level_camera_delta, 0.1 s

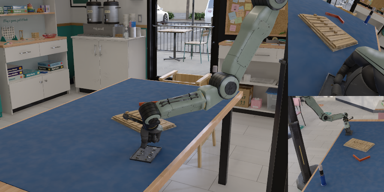R 2 620 1318, -20 97 14, 37 -6 93, 0, tips 22 46 129, 25 66 131, 8 52 84, -13 50 75. Base. Camera 637, 0 28 96, 100 1 0

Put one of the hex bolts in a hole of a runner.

R496498511500494497500t500502499i500498499m500500501r500500500
